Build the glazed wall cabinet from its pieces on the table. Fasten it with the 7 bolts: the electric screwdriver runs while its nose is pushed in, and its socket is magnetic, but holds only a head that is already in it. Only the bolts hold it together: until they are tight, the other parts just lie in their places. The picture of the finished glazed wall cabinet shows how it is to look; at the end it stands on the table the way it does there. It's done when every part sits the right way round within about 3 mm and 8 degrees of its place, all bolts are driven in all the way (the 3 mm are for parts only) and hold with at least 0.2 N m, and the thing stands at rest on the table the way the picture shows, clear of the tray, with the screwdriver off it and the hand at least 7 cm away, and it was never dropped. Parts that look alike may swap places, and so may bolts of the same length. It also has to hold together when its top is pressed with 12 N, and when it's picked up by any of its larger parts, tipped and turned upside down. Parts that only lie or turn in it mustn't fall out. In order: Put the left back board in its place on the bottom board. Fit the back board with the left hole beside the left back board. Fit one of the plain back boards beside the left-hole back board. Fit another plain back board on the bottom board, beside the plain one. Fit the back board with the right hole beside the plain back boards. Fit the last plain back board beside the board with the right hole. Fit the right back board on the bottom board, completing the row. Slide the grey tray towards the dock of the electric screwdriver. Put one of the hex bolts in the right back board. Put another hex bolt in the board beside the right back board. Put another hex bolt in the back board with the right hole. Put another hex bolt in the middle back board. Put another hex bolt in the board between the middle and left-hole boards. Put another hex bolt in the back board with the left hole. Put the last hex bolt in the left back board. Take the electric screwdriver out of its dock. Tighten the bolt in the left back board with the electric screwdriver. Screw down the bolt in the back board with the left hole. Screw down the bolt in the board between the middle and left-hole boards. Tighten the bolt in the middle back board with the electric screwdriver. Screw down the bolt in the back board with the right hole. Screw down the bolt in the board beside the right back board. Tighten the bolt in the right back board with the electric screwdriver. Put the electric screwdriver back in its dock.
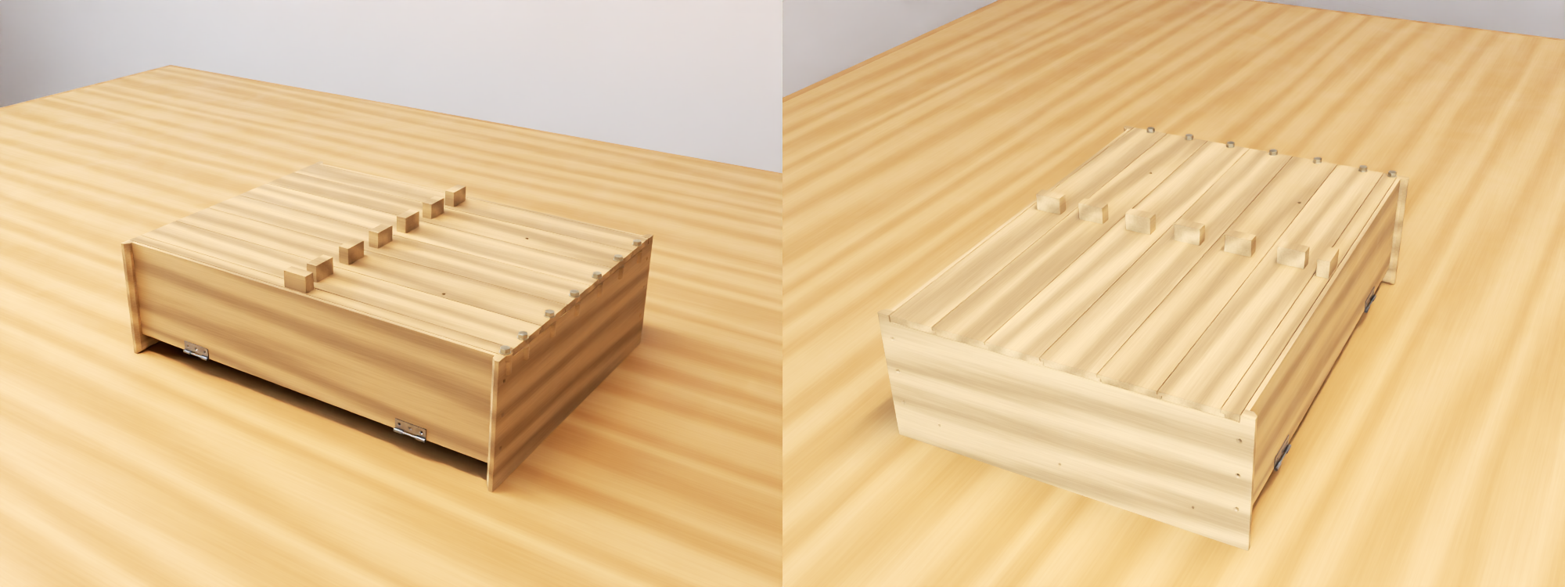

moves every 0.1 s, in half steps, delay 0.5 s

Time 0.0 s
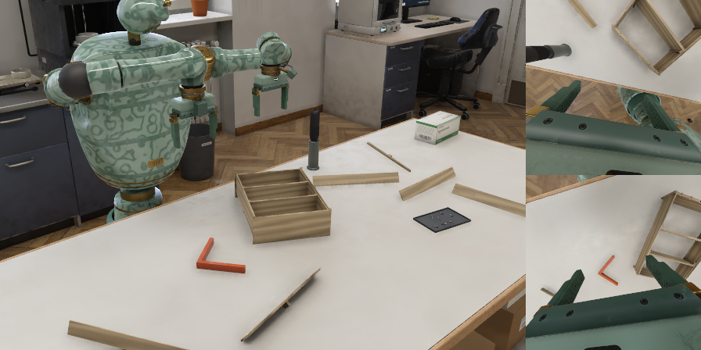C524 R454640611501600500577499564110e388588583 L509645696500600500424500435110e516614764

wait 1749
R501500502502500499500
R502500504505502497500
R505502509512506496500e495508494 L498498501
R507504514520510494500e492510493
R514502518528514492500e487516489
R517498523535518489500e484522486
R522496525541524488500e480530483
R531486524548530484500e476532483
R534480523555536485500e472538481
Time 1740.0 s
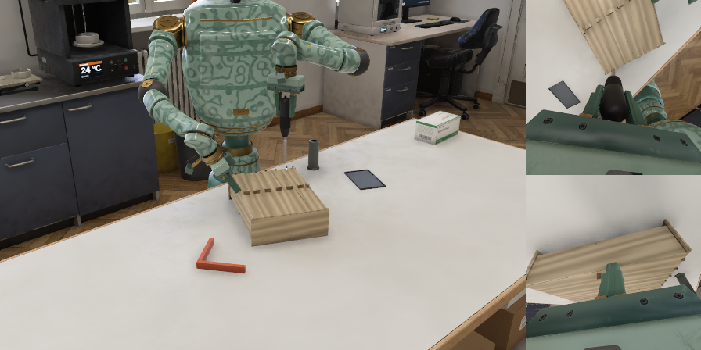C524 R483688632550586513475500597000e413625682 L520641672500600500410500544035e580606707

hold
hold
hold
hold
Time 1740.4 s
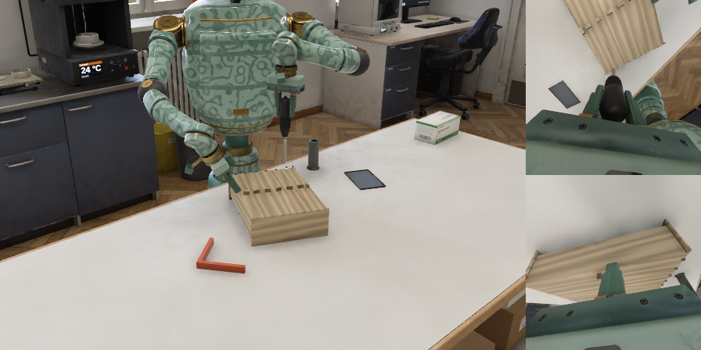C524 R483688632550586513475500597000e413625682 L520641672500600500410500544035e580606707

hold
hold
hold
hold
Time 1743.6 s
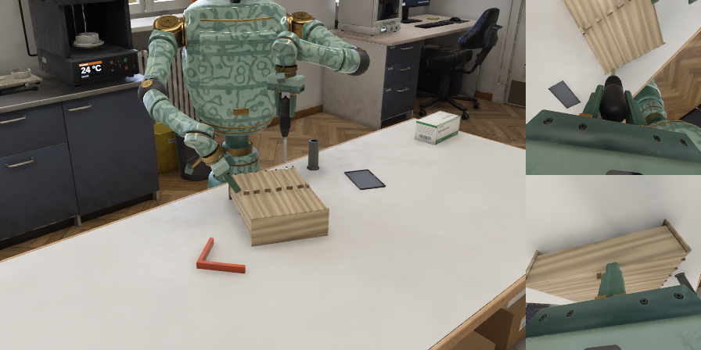C524 R483688632550586513475500597000e413625682 L520641672500600500410500544035e580606707

hold
hold
hold
hold
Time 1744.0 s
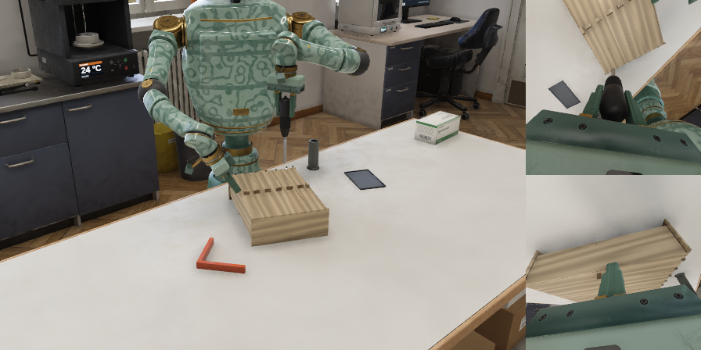C524 R483688632550586513475500597000e413625682 L520641672500600500410500544035e580606707

hold
hold
hold
hold
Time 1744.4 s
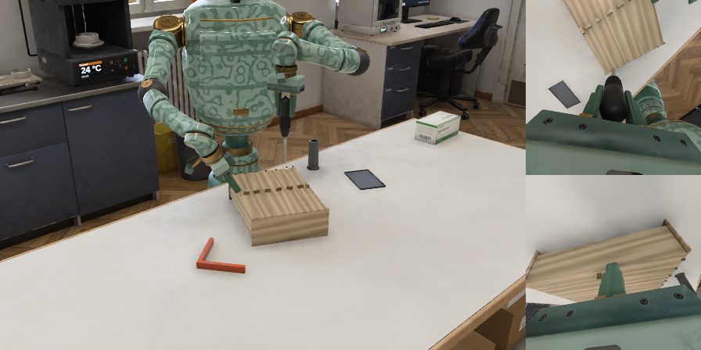C524 R483688632550586513475500597000e413625682 L520641672500600500410500544035e580606707

hold
hold
hold
hold
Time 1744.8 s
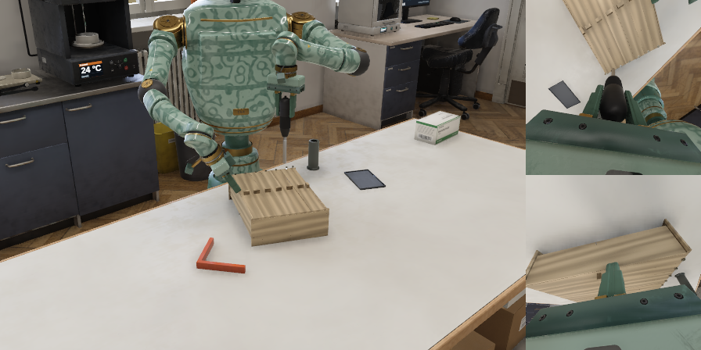C524 R483688632550586513475500597000e413625682 L520641672500600500410500544035e580606707

hold
hold
hold
hold
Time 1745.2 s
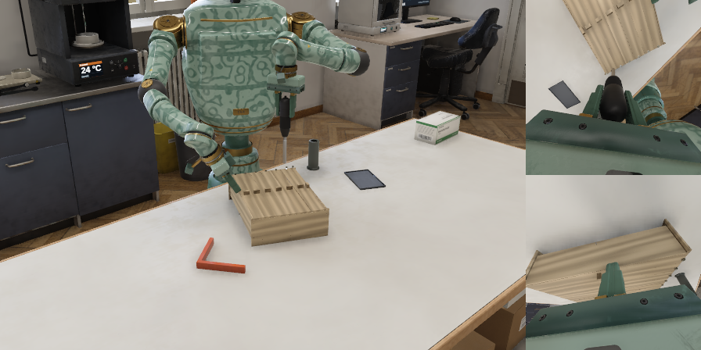C524 R483688632550586513475500597000e413625682 L520641672500600500410500544035e580606707

hold
hold
hold
L504500503
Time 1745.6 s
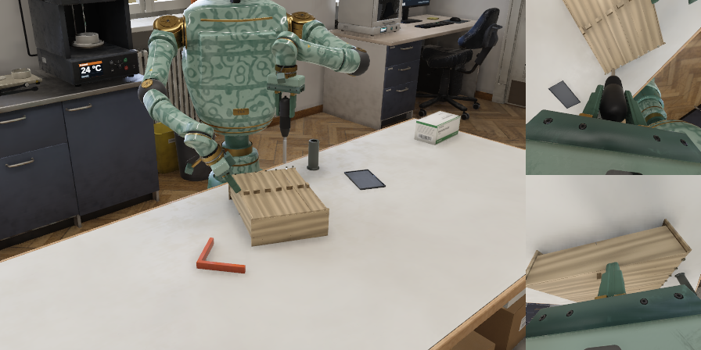C524 R483688632550586513475500597000e413625682 L520641672500600500410500544035e580606707

L505504506
L507506510
L507508510
L505508506
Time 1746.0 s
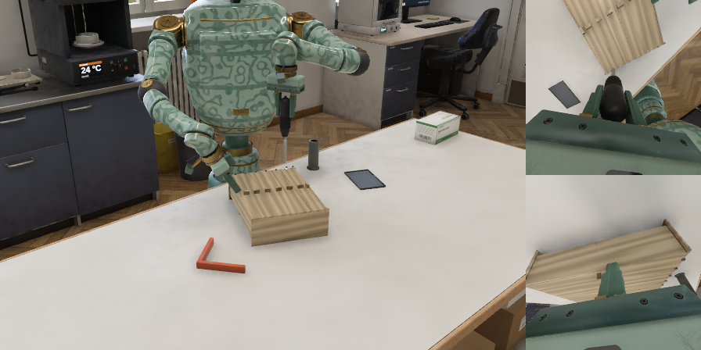C524 R483688632550586513475500597000e413625682 L520641672500600500410500544035e580606707

L504508503
L503508501
L501508502
L500506500
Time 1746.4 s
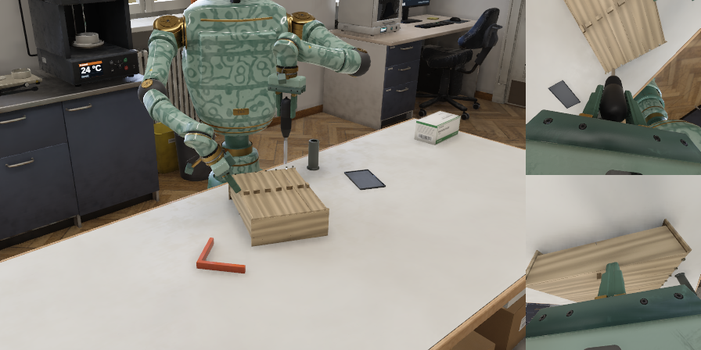C524 R483688632550586513475500597000e413625682 L521642673500600500410500544035e582607709

L500502500
L500500500
hold
L501498502500494500500
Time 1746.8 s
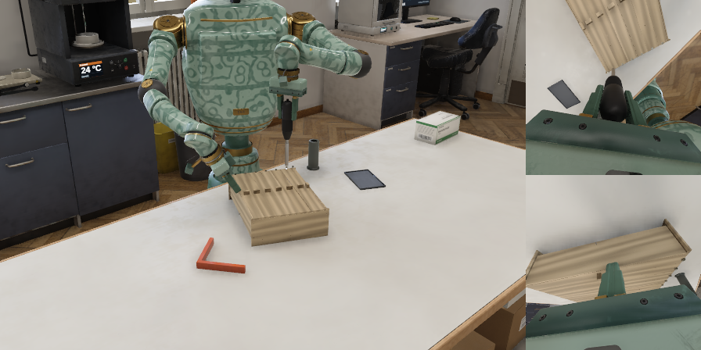C524 R483688632550586513475500597000e413625682 L522644674500600500410500544035e582608710

L499498503500486500500
L498498501500482500500
L500496500501482497500
L501496497502496499500
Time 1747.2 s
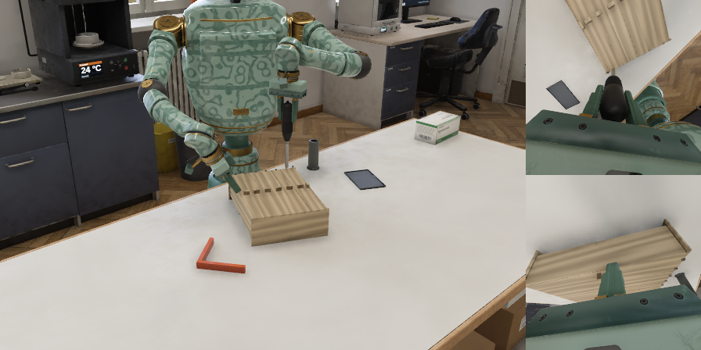C524 R483688632550586513475500597000e413625682 L522646674500600500410500544035e582609710

L502498499500514500500
L502500499499524498500e496514502
L502498499499526498500
L502498499499526498500
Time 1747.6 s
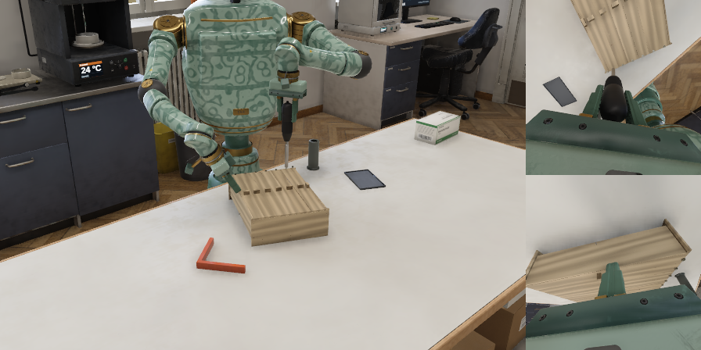C524 R483688632550586513475500597000e413625682 L522646674500600500407500536035e582609710

L503498501499524498500
L502498504499510498500
L502498504501492497500
L501498502501480497500
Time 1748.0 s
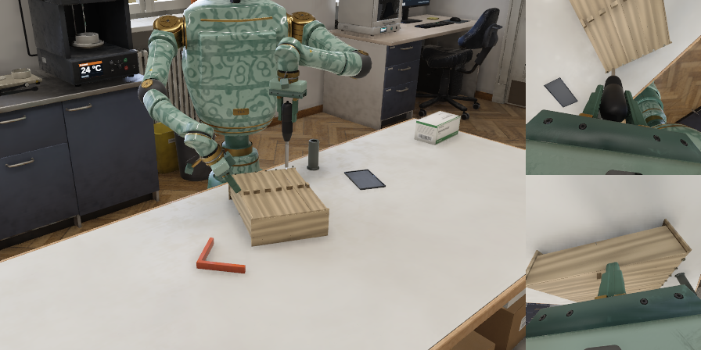C524 R483688632550586513475500597000e413625682 L522646674500600500409500541035e582609710

L502500499502474499500
L502500499502472499500
L500500500501476497500
L500500500501496497500e497504499
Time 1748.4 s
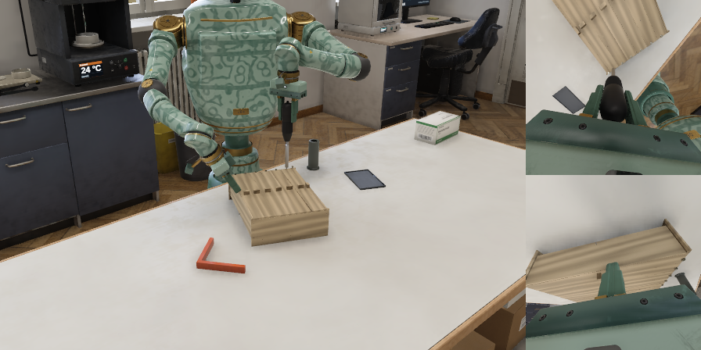C524 R483688632550586513475500597000e413625682 L522646674500600499416500554035e582611710

L500500500501518497500
L501498502501530497500
L500498504502530499500
L499498503502512499500
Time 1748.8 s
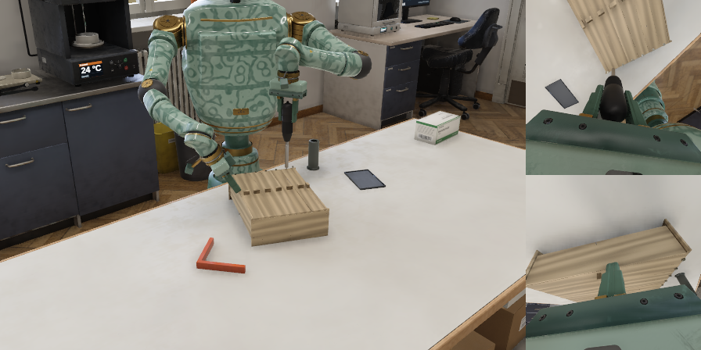C524 R483688632550586513475500597000e413625682 L522646674500600500408500539035e582609710

L497498499502486499500
L500498496499482498500
L502498495
L503498496500498500500
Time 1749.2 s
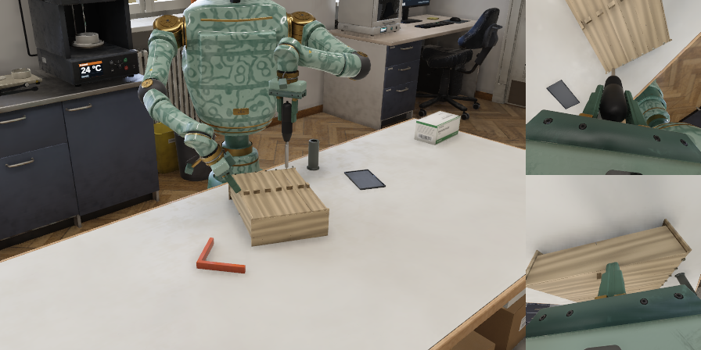C524 R483688632550586513475500597000e413625682 L522646674500600500411501546035e582610710

L504498498
L504498503
hold
L500498504
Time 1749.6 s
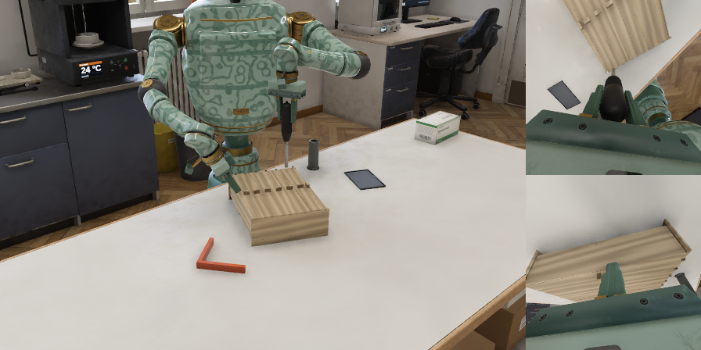C524 R483688632550586513475500597000e414625682 L521646674501600500410501544035e581609709

L500498504
L497498504
L496500502
L497500499
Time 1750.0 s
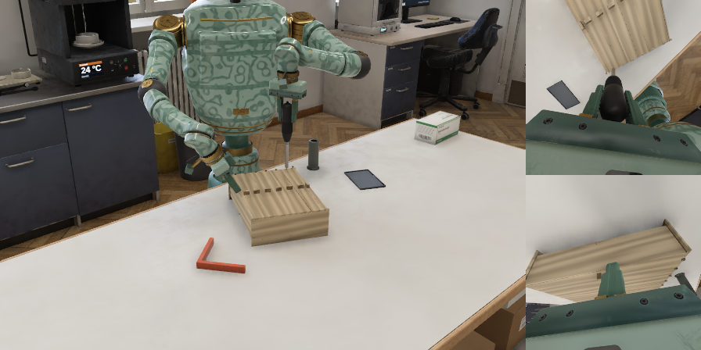C524 R483688632550586513475500597000e413625682 L522646673500600500410500544035e582609710

L501500497
hold
L504498498
hold
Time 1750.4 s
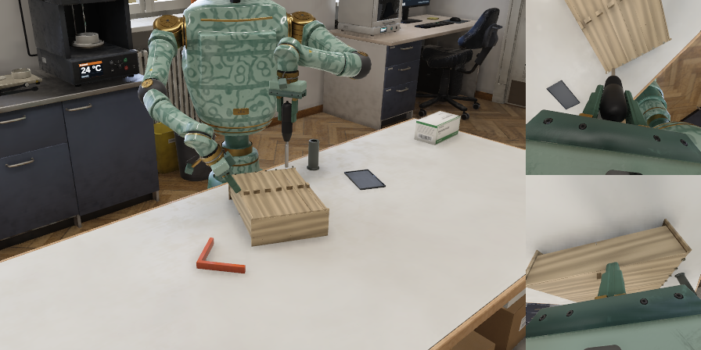C524 R483688632550586513475500597000e414625682 L521646674501600500410501544035e582609709

L503500501
L501500502
hold
L500500500
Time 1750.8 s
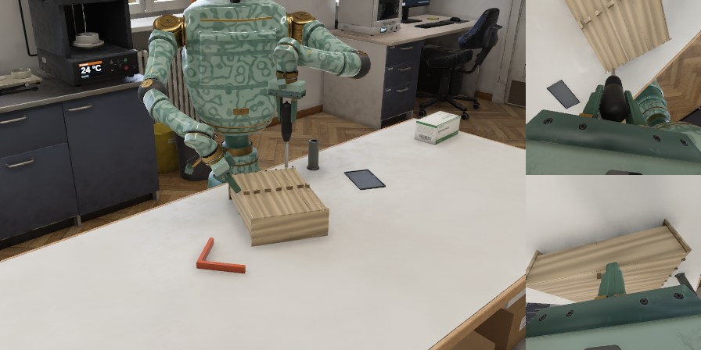C524 R483688632550586513475500597000e414625682 L521646674501600500410500544035e581609709

hold
L500500500
hold
hold
